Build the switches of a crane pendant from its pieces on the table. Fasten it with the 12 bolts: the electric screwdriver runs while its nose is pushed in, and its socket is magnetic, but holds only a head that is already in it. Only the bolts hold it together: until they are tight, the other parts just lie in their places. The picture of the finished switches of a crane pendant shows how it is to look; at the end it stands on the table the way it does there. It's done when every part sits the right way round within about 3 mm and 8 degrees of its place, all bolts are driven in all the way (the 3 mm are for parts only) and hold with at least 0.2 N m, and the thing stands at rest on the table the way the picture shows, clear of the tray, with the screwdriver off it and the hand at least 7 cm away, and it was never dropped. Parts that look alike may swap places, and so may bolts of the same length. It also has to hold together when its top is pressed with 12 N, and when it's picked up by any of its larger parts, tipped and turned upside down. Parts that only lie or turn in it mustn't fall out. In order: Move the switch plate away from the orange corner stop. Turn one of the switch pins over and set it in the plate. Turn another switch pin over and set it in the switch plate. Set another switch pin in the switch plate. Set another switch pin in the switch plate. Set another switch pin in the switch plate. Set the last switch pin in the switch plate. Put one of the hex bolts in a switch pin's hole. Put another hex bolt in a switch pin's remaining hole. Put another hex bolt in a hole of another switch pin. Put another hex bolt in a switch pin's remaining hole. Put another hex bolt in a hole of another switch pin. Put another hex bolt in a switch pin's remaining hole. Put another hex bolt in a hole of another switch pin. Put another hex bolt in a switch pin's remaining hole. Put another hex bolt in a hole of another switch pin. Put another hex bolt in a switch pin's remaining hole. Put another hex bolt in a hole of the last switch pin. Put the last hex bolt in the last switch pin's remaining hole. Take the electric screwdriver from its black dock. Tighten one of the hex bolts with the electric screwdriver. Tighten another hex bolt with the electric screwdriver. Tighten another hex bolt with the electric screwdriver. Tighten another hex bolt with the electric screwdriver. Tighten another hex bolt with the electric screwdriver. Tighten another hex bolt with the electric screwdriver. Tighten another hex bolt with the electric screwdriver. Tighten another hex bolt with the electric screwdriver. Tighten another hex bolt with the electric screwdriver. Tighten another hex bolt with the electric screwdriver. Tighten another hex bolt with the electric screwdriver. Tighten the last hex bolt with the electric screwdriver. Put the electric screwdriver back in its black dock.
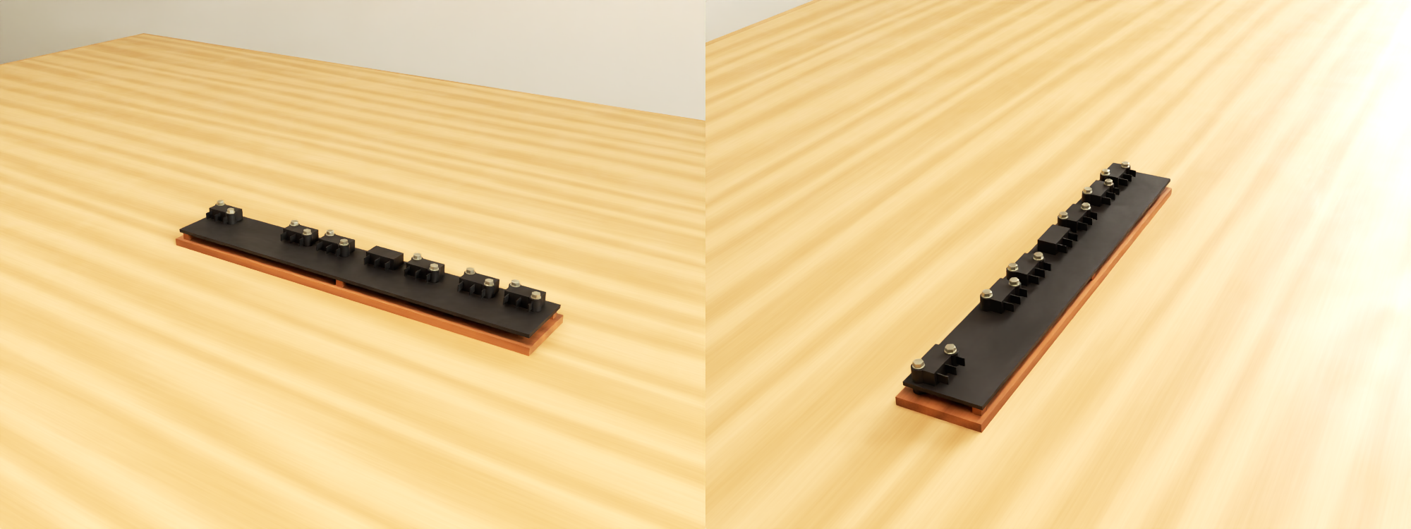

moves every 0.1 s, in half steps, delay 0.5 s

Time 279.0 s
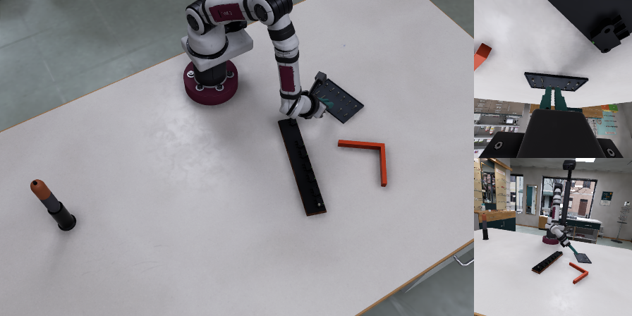C559 R564783464552567553430498572006

R487494413456488534500
R487494415456490532500
R489496414454494533500
R490498416454496531500
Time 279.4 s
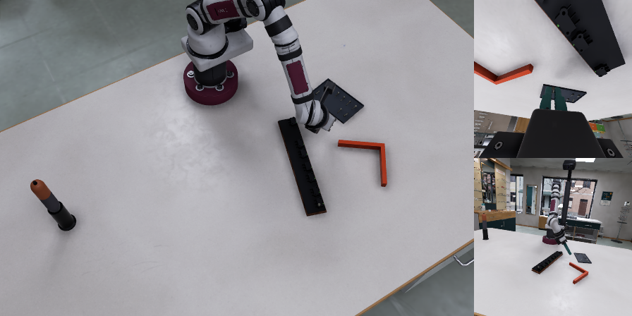C559 R560780444532584543421499561006

R487502415453496529500
R487504413451496527500
R490504416452496525500
R491504424458498522500
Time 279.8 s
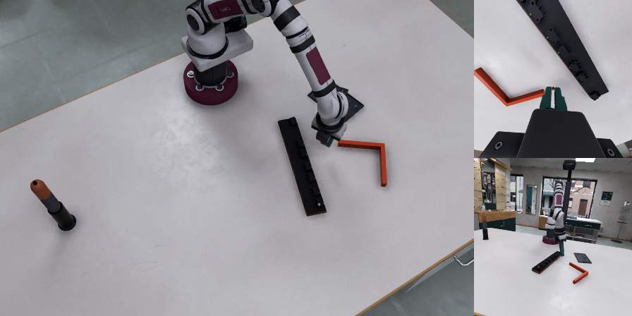C559 R557780424504599513417496555006

R492506436463498516500
R493508448470498513500
R496512462477498509500
R499516476485498505500
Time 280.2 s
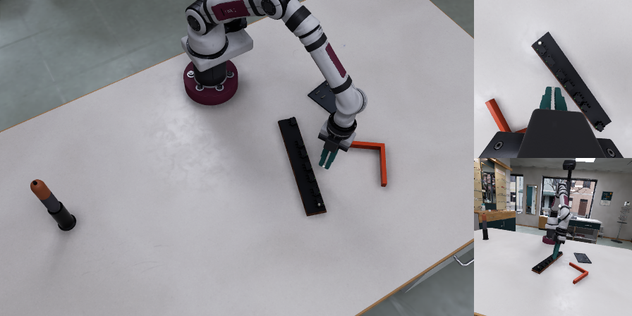C559 R554781408486598484416497554006

R499518488490498502500
R499514496
R500510500
R500504500
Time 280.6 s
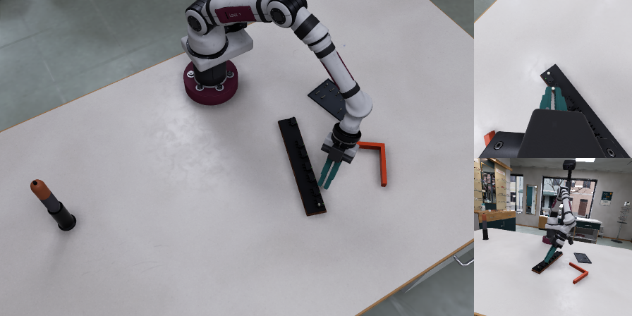C559 R553783396476589462416501554006

hold
hold
hold
hold
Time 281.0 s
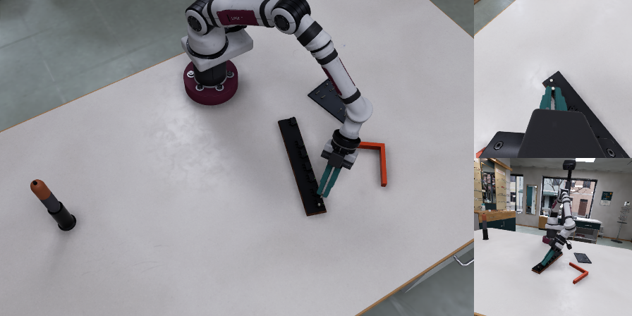C559 R552786393475586456415503553006

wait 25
R500502500
hold
hold
hold
R500502500
hold
hold
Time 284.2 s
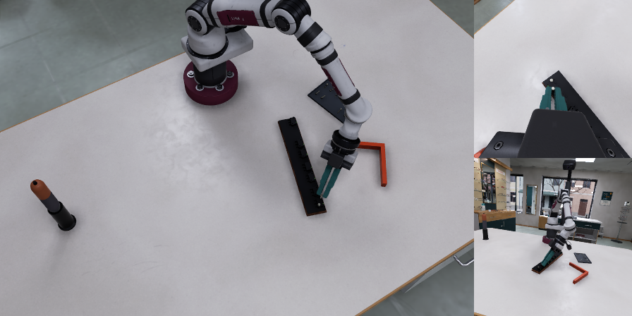C559 R552786393475586456415502553006

R500502500
hold
R500502500
R500502500
R500502500
hold
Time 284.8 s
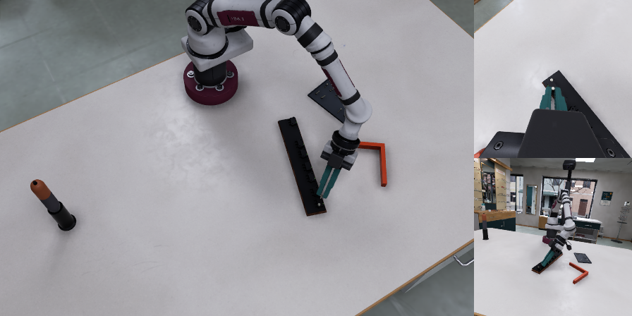C559 R552787393475586456415503553006

hold
R500502500
hold
hold
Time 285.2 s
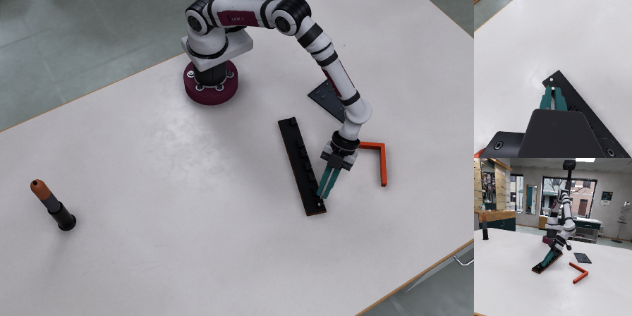C559 R552787393475586456415502553006

hold
hold
hold
hold
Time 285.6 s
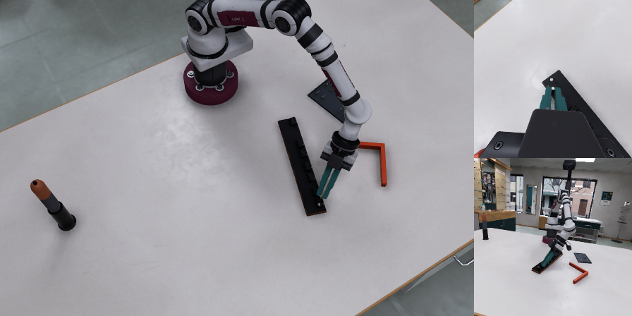C559 R552787393475586456415502553006

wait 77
R500502500
R498504500
R498506500
R500506500500500500506
hold
hold
hold
R500498500
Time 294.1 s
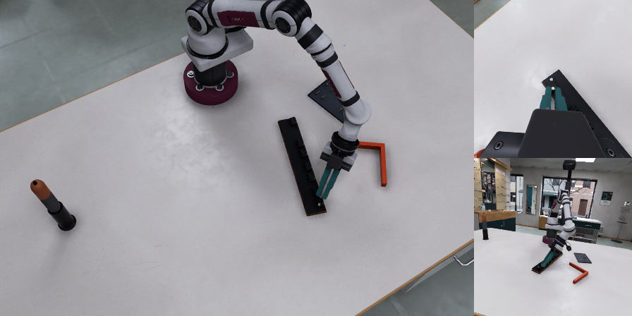C559 R552788393475586456415503553006

R500490500
R501482506
R509474525500502500500
R518472543502506500500
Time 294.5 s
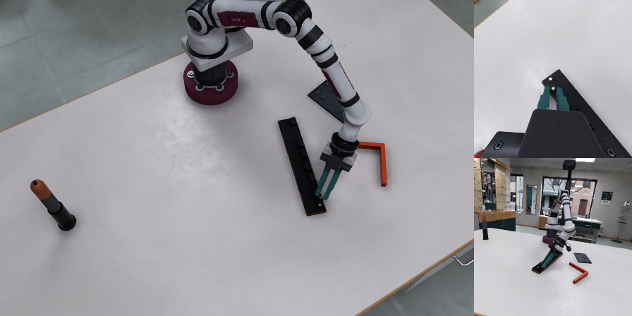C559 R552789393475586456415503553012

R523476567503508497500
R527484584505508497500
R534490597505510497500
R539494602507510496500
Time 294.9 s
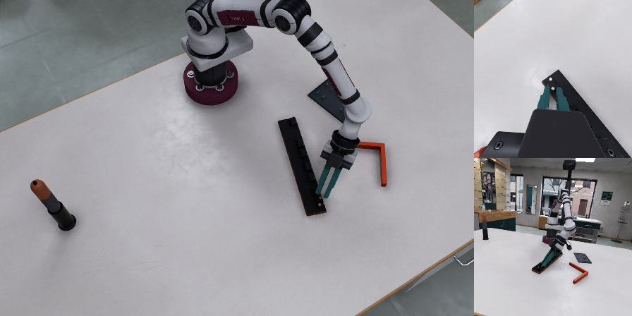C559 R553785395475586456415503553012

R542498606507510496500
R542502607507512496500
R540502608507512496500
R540504608507510496500
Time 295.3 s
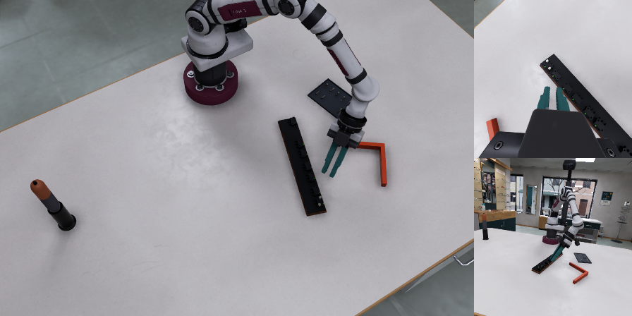C559 R559781412475588460419503558012

R538506608507510496500
R538508608507512496500
R538512608507512496500
R537518604507510494500
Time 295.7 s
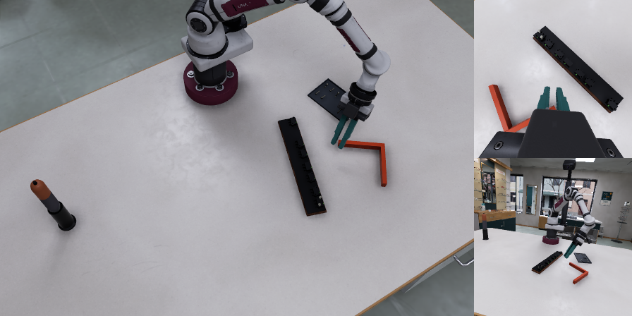C559 R568781434474590465424503564012

R533526593507508494500
R527532576507508496500
R520534553
R514532534503504497500
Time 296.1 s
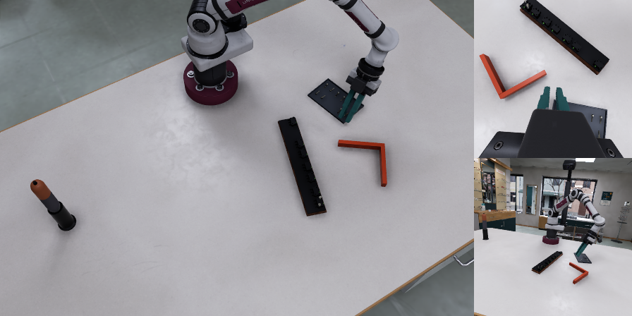C559 R577782460474592471429502571012

R508524519
R504514507
R502506502
R500504500
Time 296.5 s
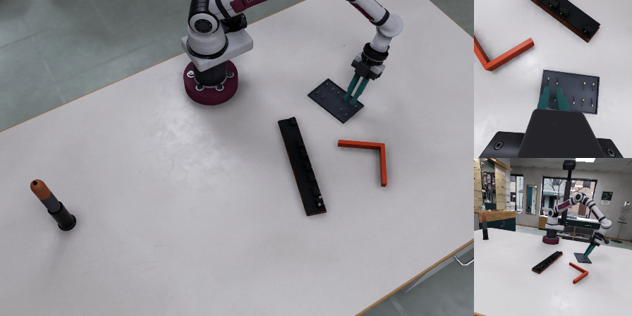C559 R582788473474593475432501574012

hold
R500500500
hold
hold
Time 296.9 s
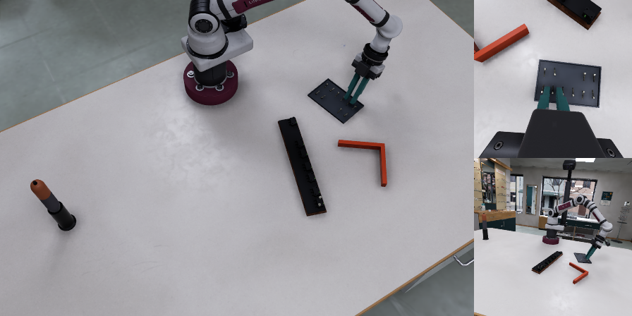C559 R583791476475594476433501574012

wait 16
R500504500
R500508500
R500510500
R500508500
R500506500
R500504500
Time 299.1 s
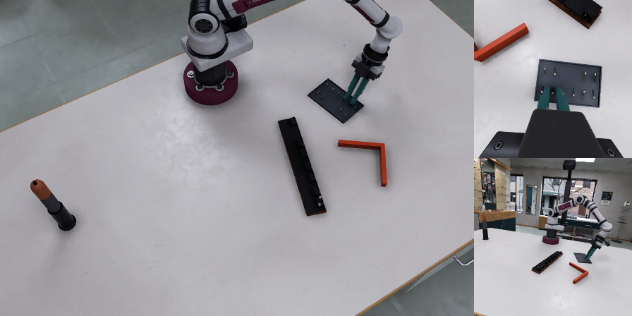C559 R583791476475594476433501574012

hold
hold
R500500500500500500497
R500500500500500500507
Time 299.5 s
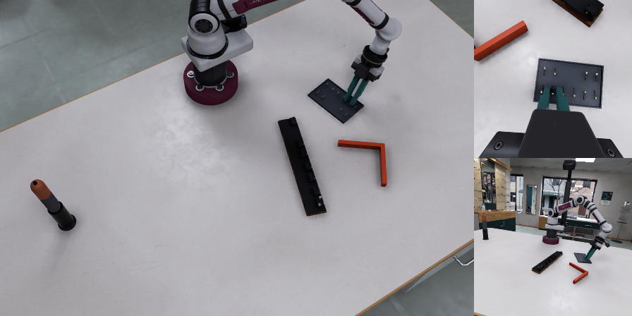C559 R583793476475594476433501574012

hold
R500500500500500500497
hold
hold
R500500500500500500507
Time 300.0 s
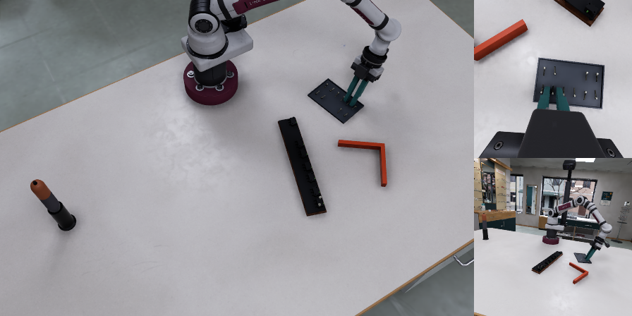C559 R583794476475594476433501574012

R500500500500500500497
hold
hold
R500500500500500500507
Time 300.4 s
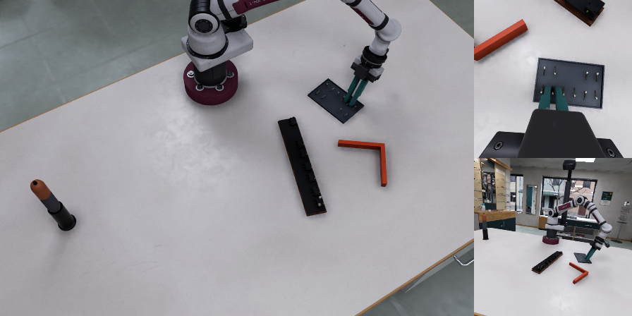C559 R583794476475594476433501574006

hold
hold
hold
hold
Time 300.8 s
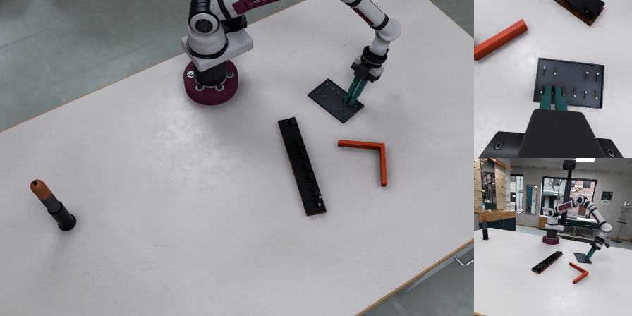C559 R583794476475594476433501574006

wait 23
R500498500
R497490497502502500500
R494482491504502501500
R491472477511504504500
R486468464519508504500
R480470447527514500500
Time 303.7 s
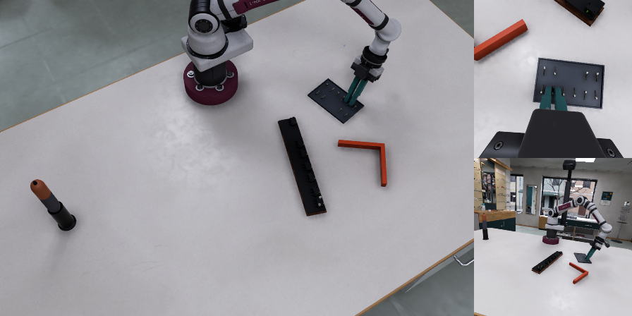C559 R583794476475594476433501574007

R473474432534516499500
R468480419539518493500
R464486412543518489500
R462490410543518482500
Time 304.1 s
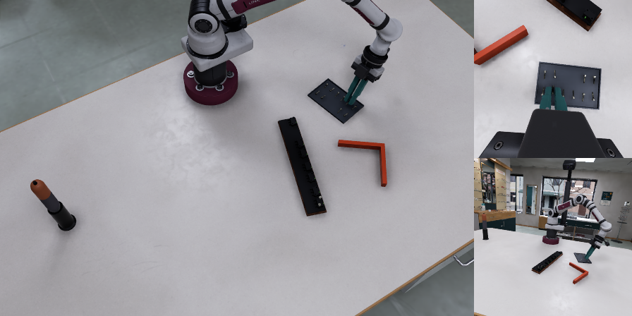C559 R581789472473595482435496576007

R462492410542518476500
R464494410539518471500
R464496410535518466500
R462496412530516461500
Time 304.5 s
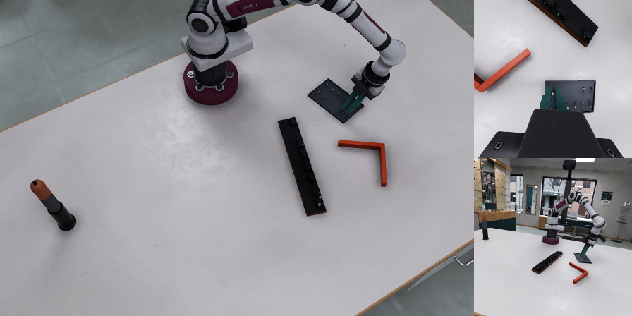C559 R576783457477597511444477580007

R461498414525516458500
R461498414518516453500
R461500414514518450500
R460502419509518449500
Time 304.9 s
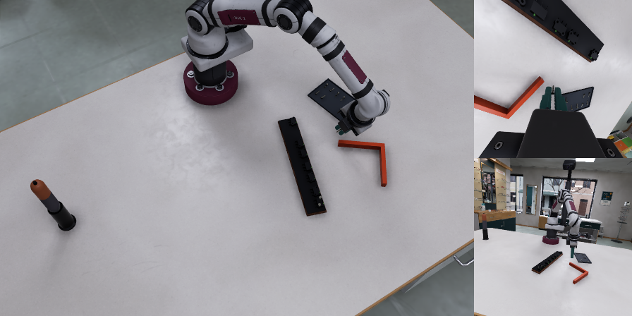C559 R568780435503589545449462577007

R461504425503518450500
R465504434498516453500
R471506443495514460500
R478510454495512468500
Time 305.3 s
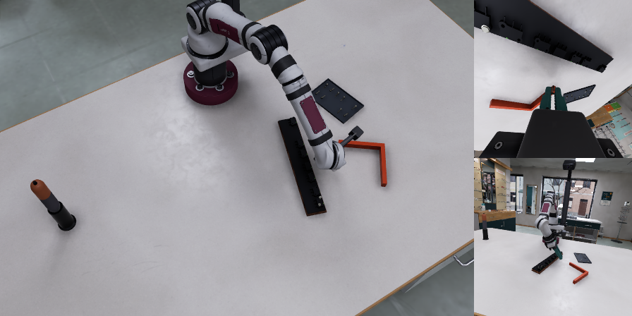C559 R560779418533576556446467578007

R484512465495510477500
R491514475495506485500
R495516485496504491500
R498514492
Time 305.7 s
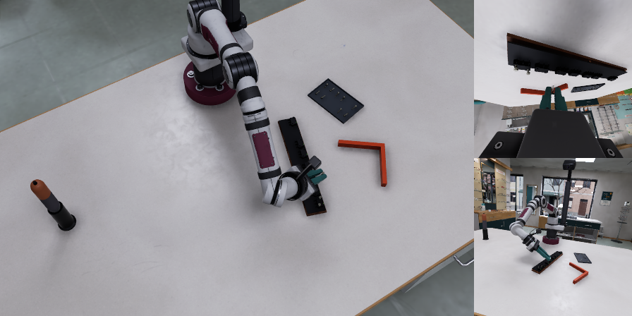C559 R551780402564557551447484584007

R500512498
R500506500
hold
hold
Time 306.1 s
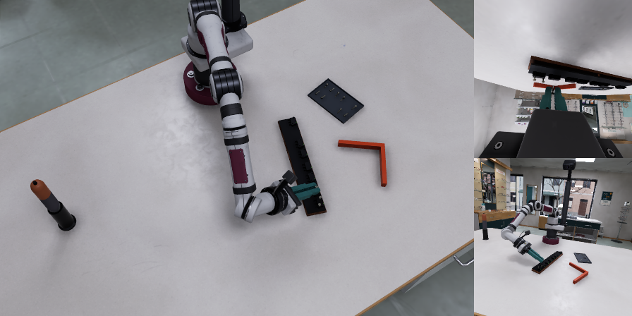C559 R548782395575548545451496587007

hold
hold
hold
hold
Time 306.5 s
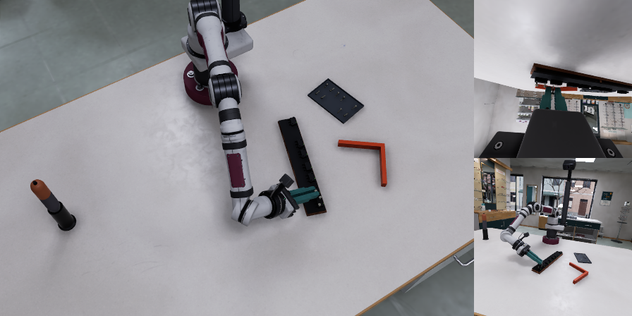C559 R548784395576547544452497587007

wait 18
R502502500
R504504499
hold
hold
hold
R500502500
hold
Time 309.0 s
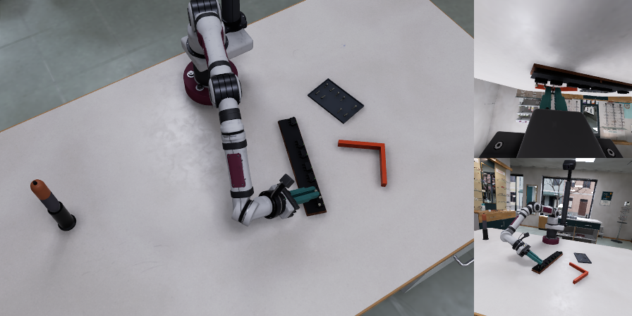C559 R548785395576547544451497587007

hold
hold
hold
R500502500
hold
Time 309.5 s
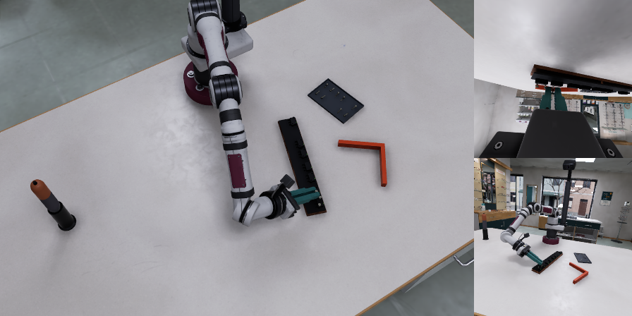C559 R548785395576547544452497587007

hold
hold
hold
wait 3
R500502500
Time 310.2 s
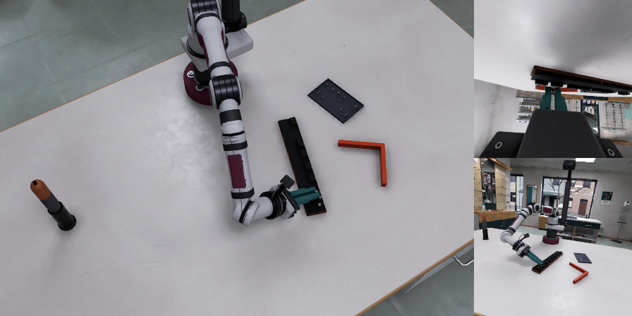C559 R548785395576547544451497587007

hold
hold
R500502500
hold
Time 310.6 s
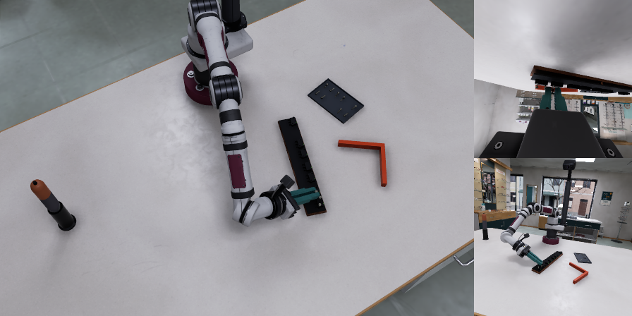C559 R548785395576547544451497587007

hold
hold
hold
hold
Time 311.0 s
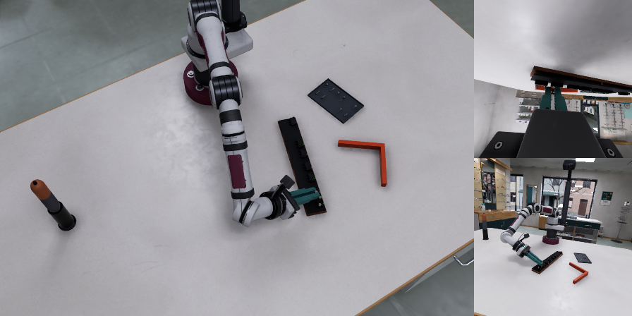C559 R548786395576547544451497587007

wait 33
R500502500500500500514
R500502500500500500506
hold
R500500498500500500497
R500496500
R500488502
R502480510500500500497
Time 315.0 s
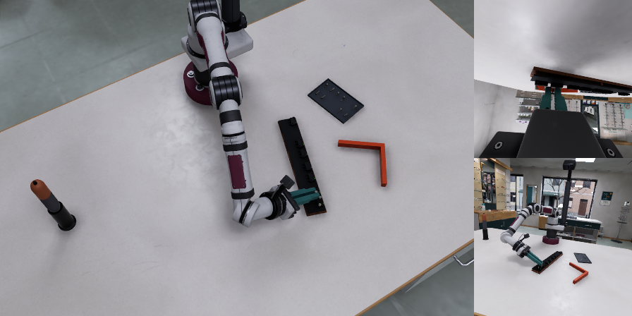C559 R548786395576547544451497587019

R504474528500498500500
R507472550500496500500
R512476573500494500500
R518482590502492500500
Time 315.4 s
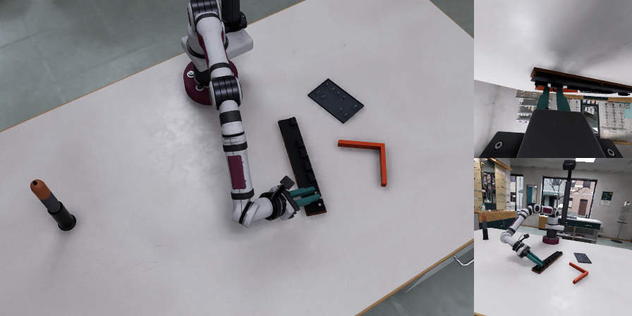C559 R548786395576547544452497587017

R519490604502490500500
R519494613502488500500
R519494615502488500503
R519494613502488500500
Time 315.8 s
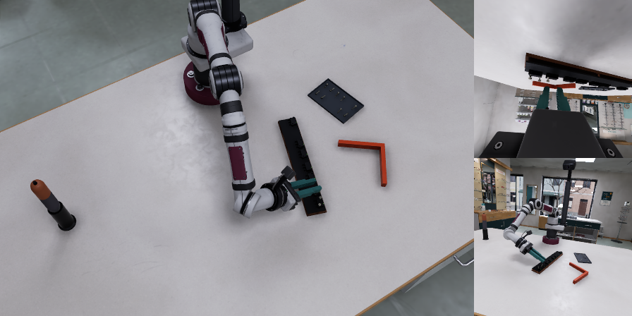C559 R549780402576548545451497587014

R519496613502488500500
R517500613502488500497
R515506613502488498500
R515510613502490498500
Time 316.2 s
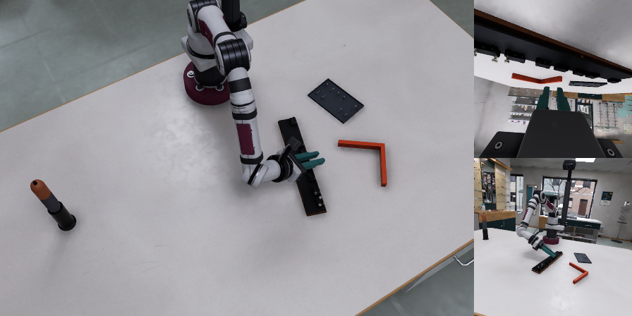C559 R553778424573547549446497584014

R515514613502490500500
R514520610500490500500
R514526593500490500500
R512530575502492500500
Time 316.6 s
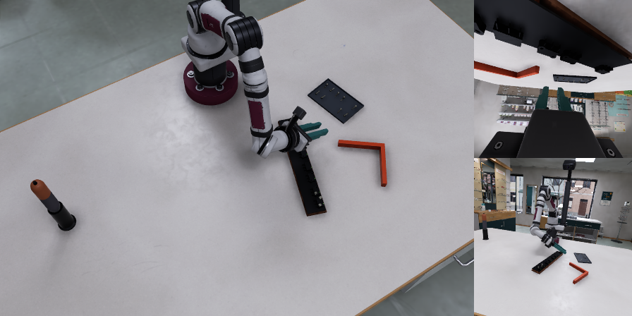C559 R557778447570547554440497580017

R509532551502494500503
R505528534
R504520518500498500497
R502512508
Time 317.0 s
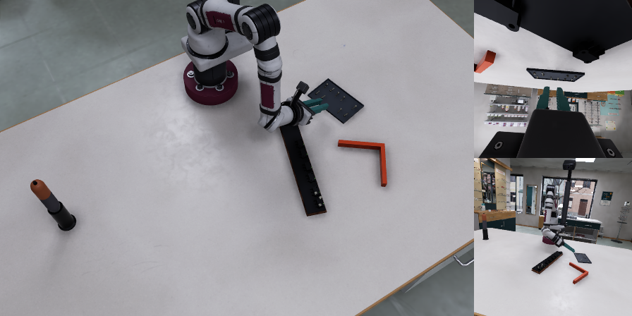C559 R560782470566548558435498576014

hold
hold
hold
hold
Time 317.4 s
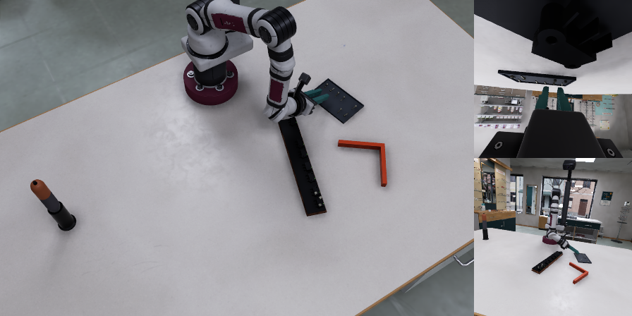C559 R562788480564547560433497574017

hold
hold
R500500500500500500503
hold
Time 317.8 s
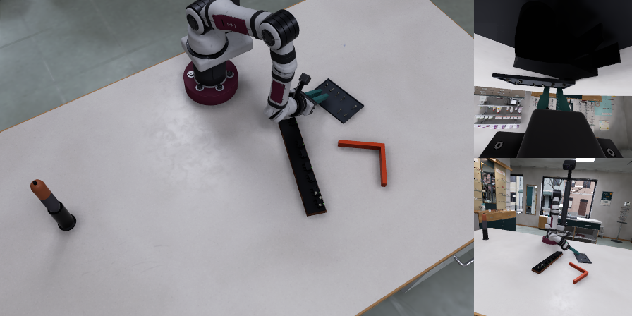C559 R562789481564547561432497574013

R500500500500500500497
hold
hold
hold
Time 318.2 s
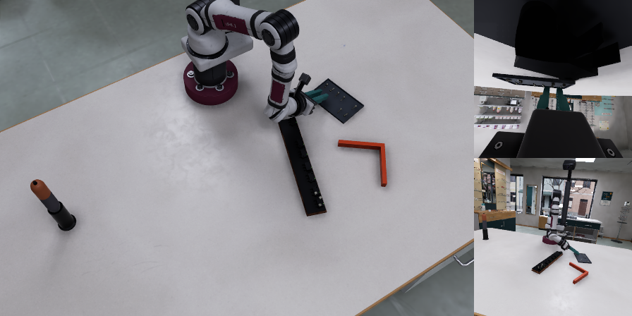C559 R562789481564547560432497574013

hold
hold
hold
R500500500500500500503
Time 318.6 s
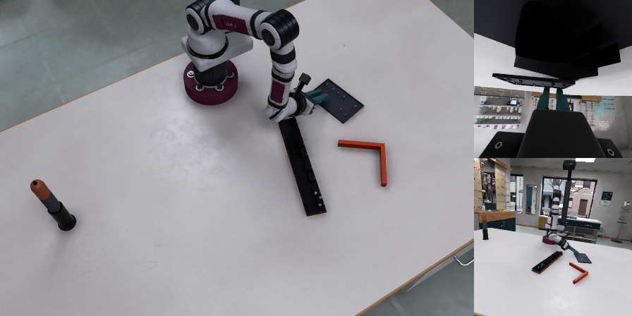C559 R562789481564547560432497574013

hold
R500500500500500500497
hold
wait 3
R500502500
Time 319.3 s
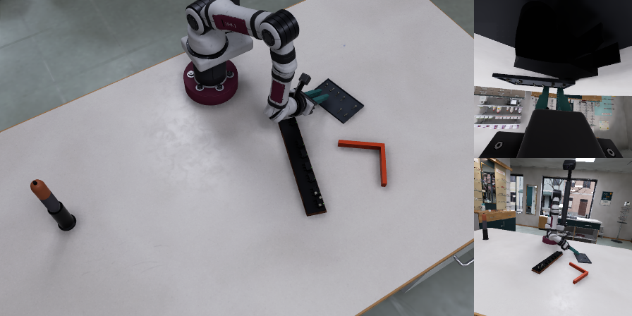C559 R562789481564547560432497574016

R500506500
R500510500
R500510500
R500506498
R500504498
hold
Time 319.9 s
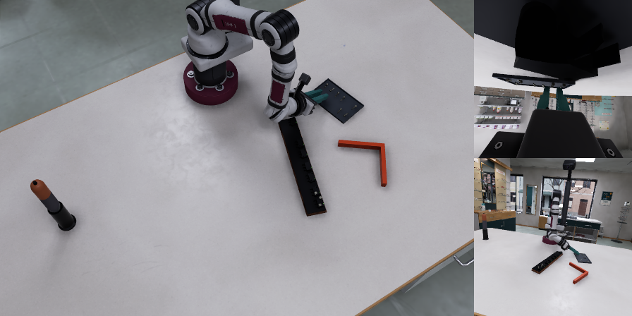C559 R562789481564547561432497574013

hold
R502500500500500500497
hold
hold
